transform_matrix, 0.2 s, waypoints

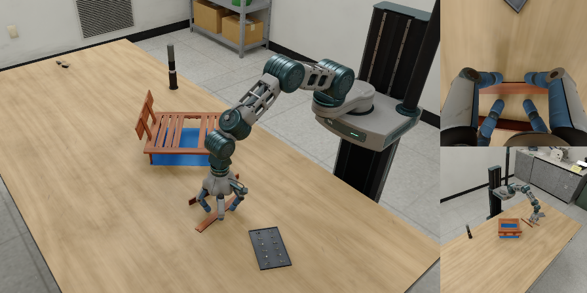R 713 -41 780, 0 0 -100, 79 -61 0, 59, tips 0 -39 157, 39 0 157, 0 39 157, -39 0 157. Base. Camera 1326 658 1746, -52 -60 -61, -75 66 0
matrix: 0.614 0.790 -0.004 0.713 0.790 -0.614 0.000 -0.041 -0.002 -0.003 -1.000 0.780; gripper: 0.059; thumb: 0.000 -0.039 0.157; index: 0.039 0.000 0.157; middle: 0.000 0.039 0.157; ring: -0.039 0.000 0.157
base: 0.000 0.000 0.000

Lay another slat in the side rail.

matrix: 0.614 0.790 -0.004 0.713 0.790 -0.614 0.001 -0.041 -0.002 -0.004 -1.000 0.777; gripper: 0.067; thumb: 0.000 -0.043 0.157; index: 0.043 0.000 0.157; middle: 0.000 0.043 0.157; ring: -0.043 0.000 0.157
